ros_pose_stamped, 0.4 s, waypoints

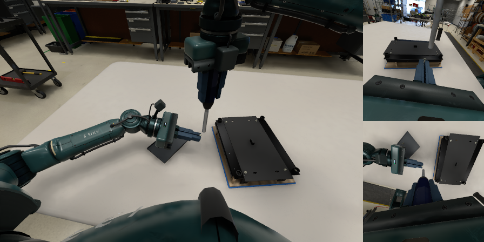R 407 0 1042, -1 -1 -100, 52 -86 1, 29. L 416 19 871, 6 -97 -22, -99 -4 -9, 2. Base. Head 10 45. Camera 110 14 1245, 70 12 -71, 17 -98 0
right_pose: {position: {x: 0.4073, y: 0.0004, z: 1.0424}, orientation: {x: 0.963, y: 0.268, z: -0.005, w: 0.004}}
right_gripper: {position: 0.0286}
left_pose: {position: {x: 0.4162, y: 0.0187, z: 0.8708}, orientation: {x: 0.543, y: -0.562, z: 0.475, w: 0.405}}
left_gripper: {position: 0.0018}
base: {forward: 0.0000, left: 0.0000, turn_left: 0.000}
head: {pan: 0.174, tilt: 0.785}

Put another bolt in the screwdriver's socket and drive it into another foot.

right_pose: {position: {x: 0.4083, y: 0.0059, z: 1.0322}, orientation: {x: 0.966, y: 0.260, z: -0.005, w: 0.000}}
right_gripper: {position: 0.0000}
left_pose: {position: {x: 0.4148, y: 0.0208, z: 0.8715}, orientation: {x: 0.554, y: -0.520, z: 0.474, w: 0.445}}
left_gripper: {position: 0.0000}
